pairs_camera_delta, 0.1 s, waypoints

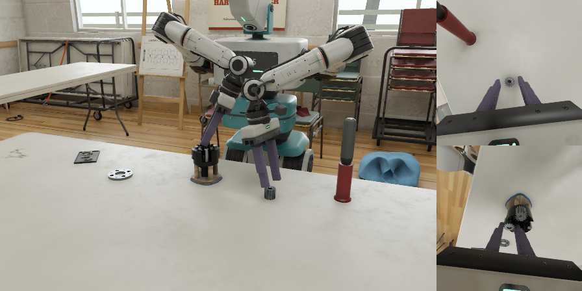R -42 -18 1249, -43 85 29, 2 33 -94, 31. L 149 97 1110, 21 97 16, -63 26 -74, 50. Base. Camera 515, -1 -94 -33

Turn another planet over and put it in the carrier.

R: position x=+0 y=+8 z=+2 rotation rx=-0.4 ry=+0.5 rz=-0.1 grip=-31 | L: position x=+0 y=+0 z=+0 rotation rx=+0.1 ry=+0.0 rz=+0.1 | base forward=+0 left=+0 turn_left=+0.0
